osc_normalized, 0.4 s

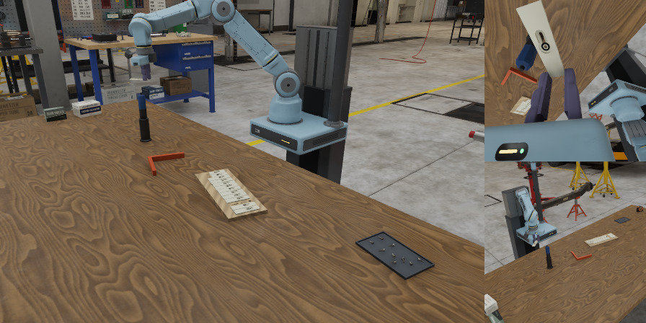R 583 -286 250, -2 3 -100, -82 -57 0, 19. Base. Camera 1269 1169 551, -58 -71 -40, -78 63 0

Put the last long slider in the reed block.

[0.000, 0.000, 0.000, 0.000, 0.000, 0.000, 0.64, -0.004, 0.744, 0.000]
